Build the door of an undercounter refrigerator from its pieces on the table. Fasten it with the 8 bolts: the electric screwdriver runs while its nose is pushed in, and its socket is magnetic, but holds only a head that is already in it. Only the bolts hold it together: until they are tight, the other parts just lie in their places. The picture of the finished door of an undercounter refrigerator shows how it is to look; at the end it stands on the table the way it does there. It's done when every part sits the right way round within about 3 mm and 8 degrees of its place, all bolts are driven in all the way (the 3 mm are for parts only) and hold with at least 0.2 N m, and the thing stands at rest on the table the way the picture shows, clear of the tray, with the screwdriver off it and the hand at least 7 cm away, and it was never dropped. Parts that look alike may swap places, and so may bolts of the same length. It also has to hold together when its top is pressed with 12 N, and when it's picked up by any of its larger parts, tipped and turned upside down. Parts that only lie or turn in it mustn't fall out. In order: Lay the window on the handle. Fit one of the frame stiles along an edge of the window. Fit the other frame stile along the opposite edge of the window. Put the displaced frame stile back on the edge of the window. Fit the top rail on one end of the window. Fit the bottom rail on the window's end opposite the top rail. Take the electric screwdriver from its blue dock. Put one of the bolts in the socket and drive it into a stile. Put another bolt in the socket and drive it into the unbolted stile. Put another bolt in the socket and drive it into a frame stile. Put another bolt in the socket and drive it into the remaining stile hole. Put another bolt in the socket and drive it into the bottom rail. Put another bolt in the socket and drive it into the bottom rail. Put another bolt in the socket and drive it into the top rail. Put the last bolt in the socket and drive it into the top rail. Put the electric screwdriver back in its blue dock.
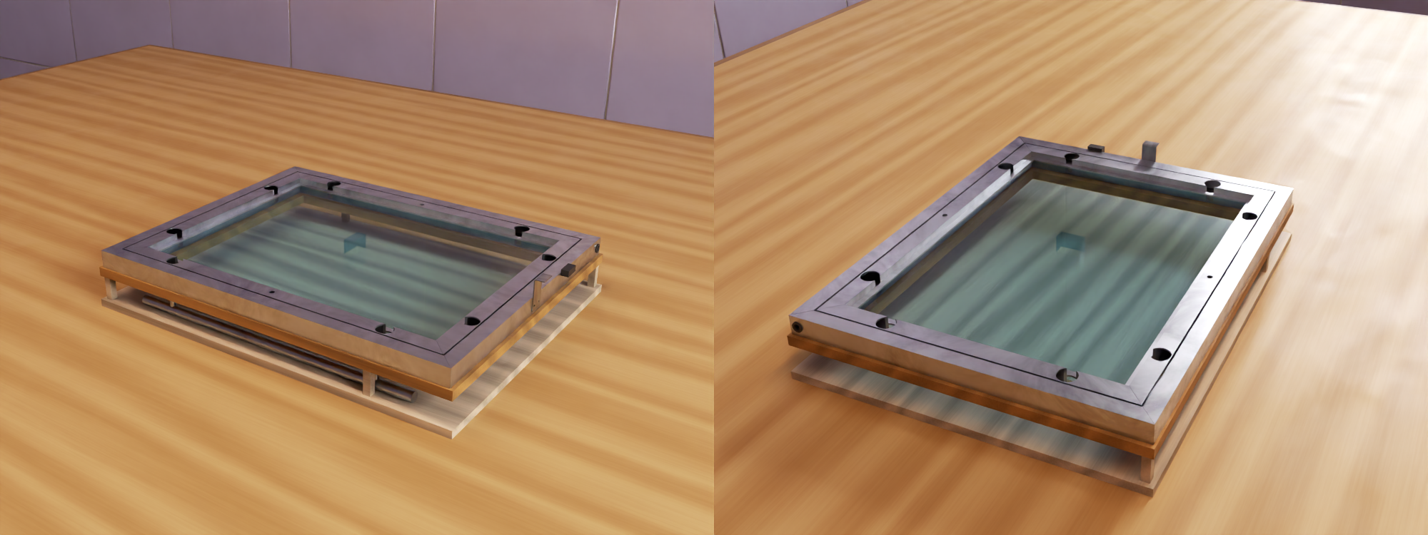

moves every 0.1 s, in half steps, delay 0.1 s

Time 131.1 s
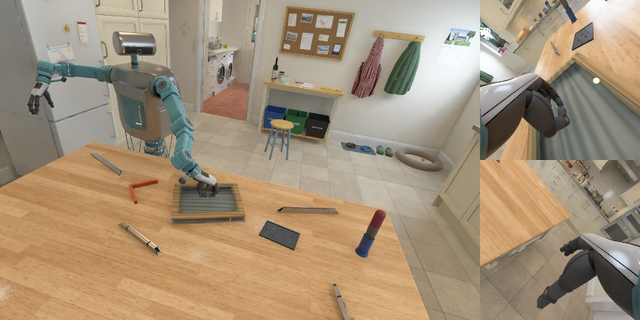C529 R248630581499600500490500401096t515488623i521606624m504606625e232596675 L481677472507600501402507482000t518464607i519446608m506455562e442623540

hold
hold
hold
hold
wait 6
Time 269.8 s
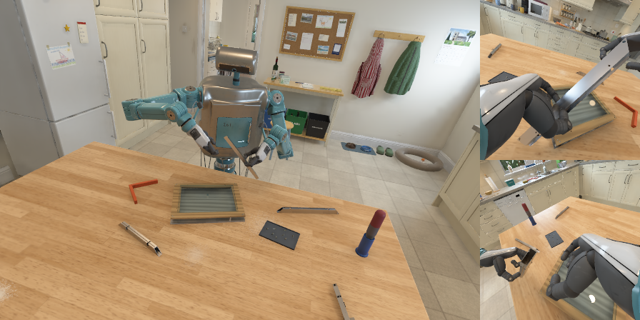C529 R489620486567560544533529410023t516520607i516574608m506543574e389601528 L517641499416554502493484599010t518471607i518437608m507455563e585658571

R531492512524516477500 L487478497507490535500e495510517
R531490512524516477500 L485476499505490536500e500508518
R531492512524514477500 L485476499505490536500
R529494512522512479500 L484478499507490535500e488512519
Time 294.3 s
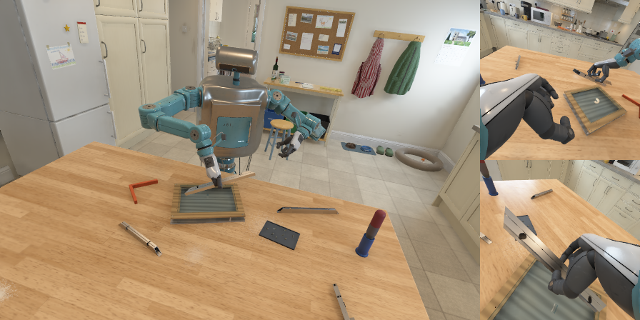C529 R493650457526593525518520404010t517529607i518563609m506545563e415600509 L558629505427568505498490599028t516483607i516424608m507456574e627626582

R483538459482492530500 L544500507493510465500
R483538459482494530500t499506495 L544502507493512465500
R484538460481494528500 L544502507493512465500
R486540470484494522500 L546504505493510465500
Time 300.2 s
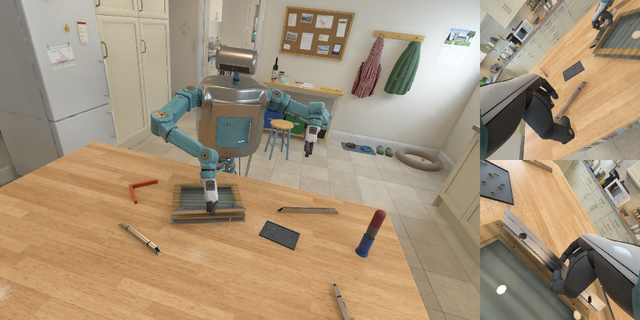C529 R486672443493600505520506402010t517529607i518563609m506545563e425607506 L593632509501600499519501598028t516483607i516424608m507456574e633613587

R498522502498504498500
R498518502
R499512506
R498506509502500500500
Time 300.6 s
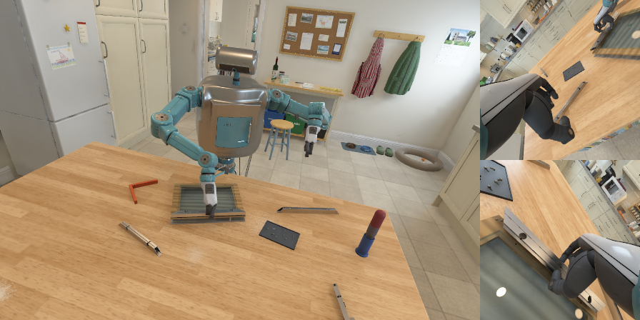C529 R486676444494600503518504402010t517529607i518563609m506545563e425609507 L593632509501600499519501598028t516483607i516424608m507456574e633613587

R498502509506500501500
R497500507509500502500
R499500504511500502500
R500500502513500501500
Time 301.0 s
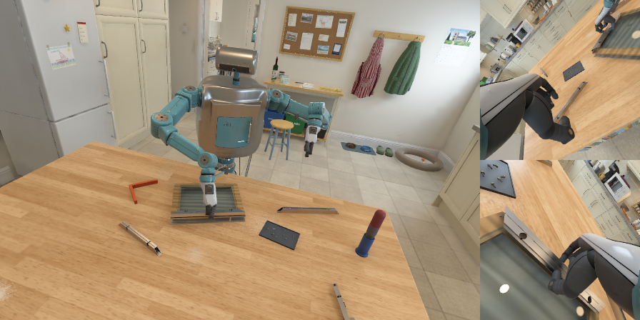C529 R485677446493599509518510402010t517529607i518563609m506545563e425609507 L593632509501600499519501598028t516483607i516424608m507456574e633613587

R500500502511500502500
R500500502508500500500
R500502500506500501500
R502502500
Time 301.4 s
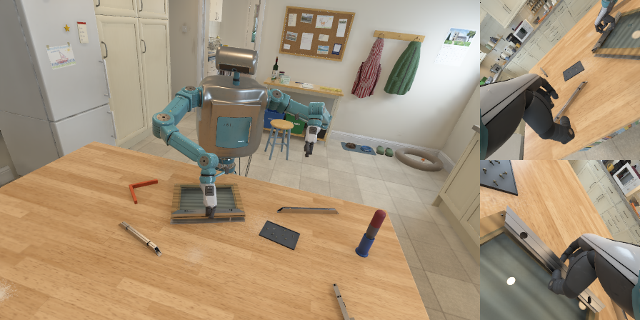C529 R485677446493599515518516403010t517529607i517563609m506545563e427608506 L593632509501600499519501598028t516483607i516424608m507456574e633613587

R502504500
R500504500502500500500
R500504498
hold
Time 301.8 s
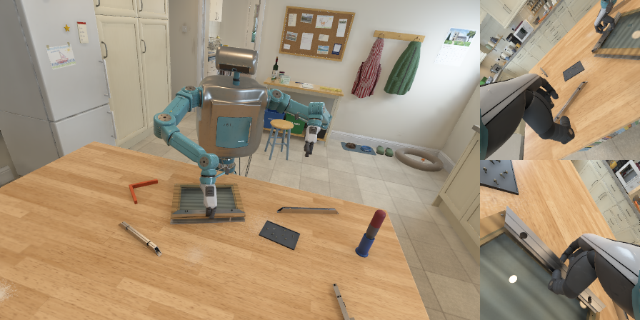C529 R486677446493598517517518403010t517529607i518563609m506545563e428608506 L593632509501600499519501598028t516483607i516424608m507456574e633613587

hold
R500504500
hold
hold
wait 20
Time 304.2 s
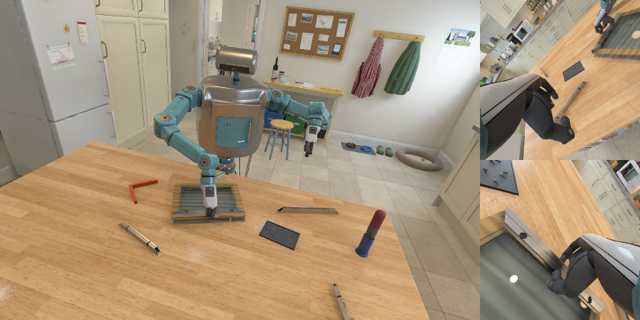C529 R486677446493598517518518403010t517529607i518563609m506545563e428609506 L593632509501600499519501598028t516483607i516424608m507456574e633613587

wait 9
R498502500
R498500498
R498498498498500500500
R500494498496500501500
R501492496494500499500
R501490494491498498500
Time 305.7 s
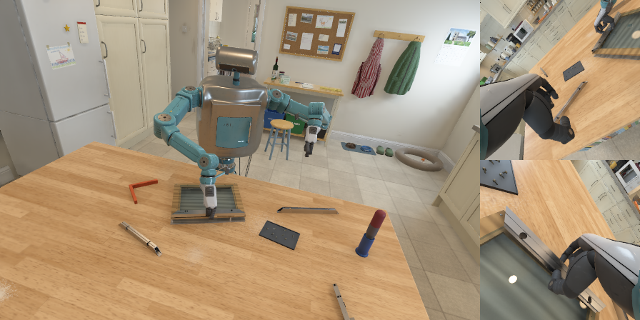C529 R486676445493599515518516403010t517529607i518563609m506545563e428608506 L593632509501600499519501598028t516483607i516424608m507456574e633613587

R501492494489498498500
R501492494487500499500
R501490496489500498500
R500486498491500498500
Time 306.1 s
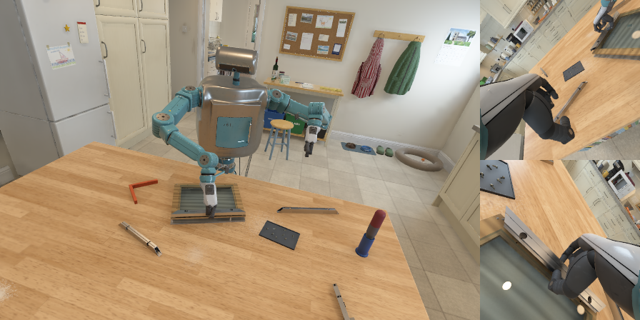C529 R486674444494600506518507402010t517529607i518563609m506545563e425608506 L593632509501600499519501598028t516483607i516424608m507456574e633613587

R500486500494500499500
R500488500496500499500
hold
hold
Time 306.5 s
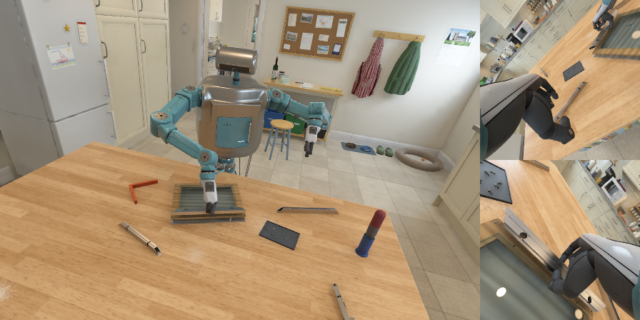C529 R486672443495600503518504402010t517529607i518563609m506545563e424607507 L593632509501600499519501598028t516483607i516424608m507456574e633613587

hold
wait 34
R500504500
R502510502
R500516502
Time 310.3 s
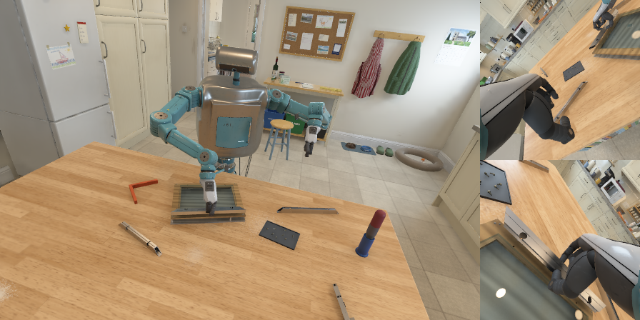C529 R486673443495600503519504402010t517529607i518563609m506545563e424608507 L593632509501600499519501598028t516483607i516424608m507456574e633613587

R500520502498500502500
R501516504
R501510506500500500500
R498504509504500499500
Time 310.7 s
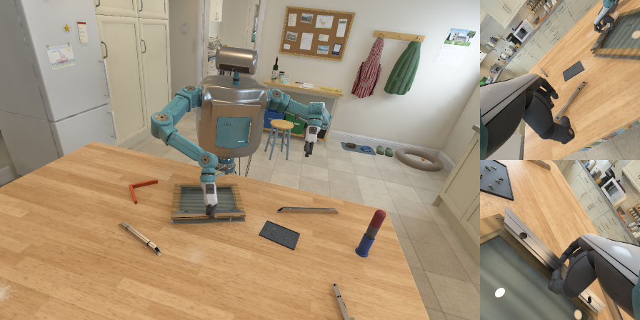C529 R486676444494600502518503402010t517529607i518563609m506545563e425609507 L593632509501600499519501598028t516483607i516424608m507456574e633613587

R498502509506500501500
R499502504511500502500
R500502502513500503500
R500500502513500501500
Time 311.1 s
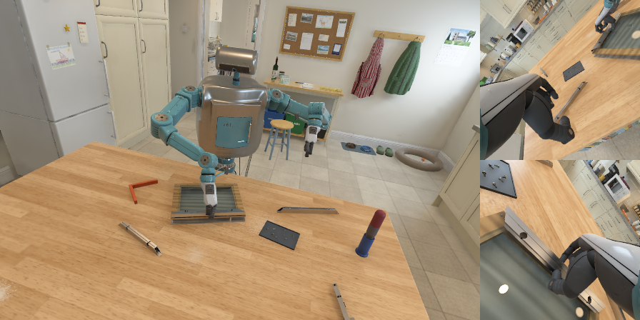C529 R486677446493599510518511402010t517529607i518563609m506545563e426609507 L593632509501600499519501598028t516483607i516424608m507456574e633613587

R500498502510500500500
R500500500506500501500
R500502500504500501500
R500504500
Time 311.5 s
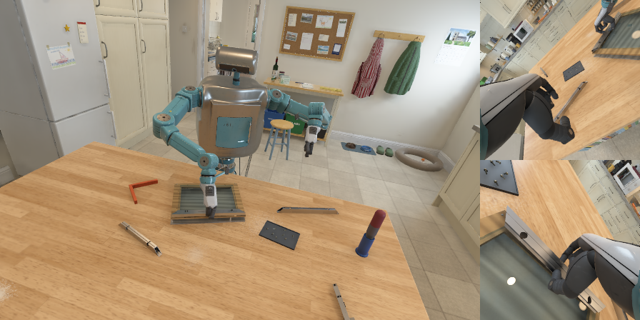C529 R486677446493599515518516403010t517529607i518563609m506545563e428608506 L593632509501600499519501598028t516483607i516424608m507456574e633613587

R500504498502500502500
R500506498
hold
hold
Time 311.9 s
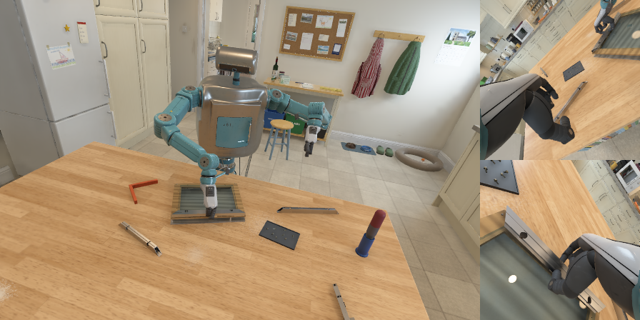C529 R486677446492598516518517403010t517529607i518563608m506545563e428608506 L593632509501600499519501598028t516483607i516424608m507456574e633613587

hold
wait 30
R498504500t498506495
R498500500
R498498498500500500500
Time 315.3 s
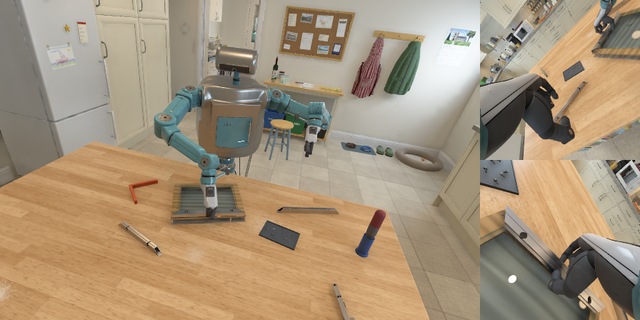C529 R486677446492598516518517403010t517529607i518563608m506545563e428608506 L593632509501600499519501598028t516483607i516424608m507456574e633613587

R497494496496498499500
R501492494493498497500
R503490493492500500500
R503492493490500500500
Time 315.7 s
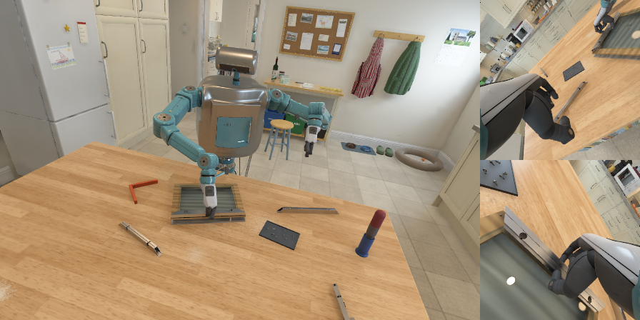C529 R486676445493599513519514403010t517529607i518563609m506545563e427608506 L593632509501600499519501598028t516483607i516424608m507456574e633613587

R503492493489498498500
R501488496491498498500
R500486498494500499500
R498488500
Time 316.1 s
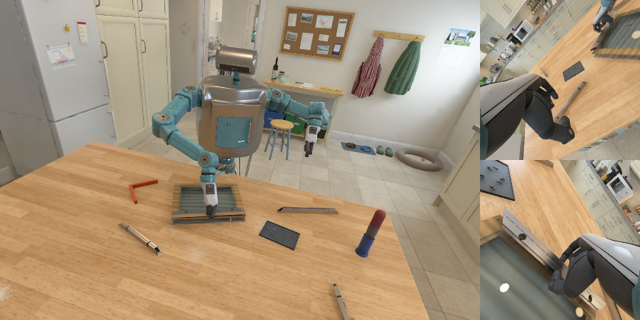C529 R486673443493600506519507402010t517529607i518563609m506545563e426607506 L593632509501600499519501598028t516483607i516424608m507456574e633613587

R500492500496500499500
R500494500
R500498500500500500500
hold
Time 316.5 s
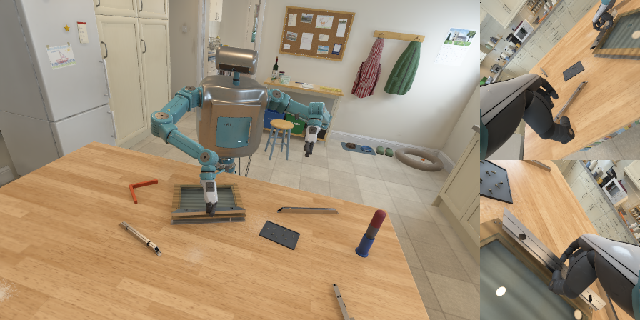C529 R486672443494600504519505402010t517529607i518563609m506545563e425607507 L593632509501600499519501598028t516483607i516424608m507456574e633613587

hold
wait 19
Rt500506496
hold
hold
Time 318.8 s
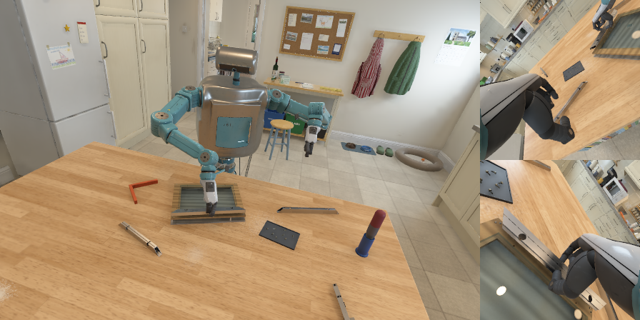C529 R486672443493600504519505402010t517529607i518563609m506545563e425607506 L593632509501600499519501598028t516483607i516424608m507456574e633613587

hold
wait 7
R500504502498502500500
R500510502498504498500
R500516502498504498500
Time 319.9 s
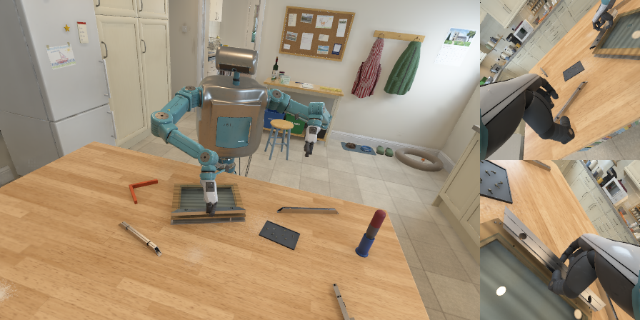C529 R486673443493600503518505402010t517529607i518563609m506545563e425608507 L593632509501600499519501598028t516483607i516424608m507456574e633613587

R498520502498504498500
R499516504
R499508506502502500500
R500504508504500499500
